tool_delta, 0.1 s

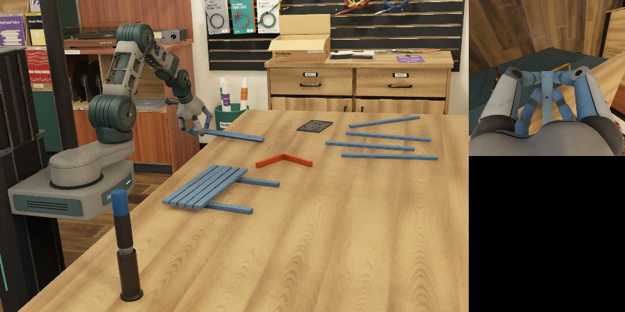R -171 615 2153, 24 88 41, 93 -33 18, 29, tips 0 -23 157, 25 0 157, 0 25 157, -24 0 157. Base. Camera 1400, -2 32 95, 100 5 0

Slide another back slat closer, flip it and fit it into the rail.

R498500501474524500485t500511495i486500494m500482492r516500492 B500500500
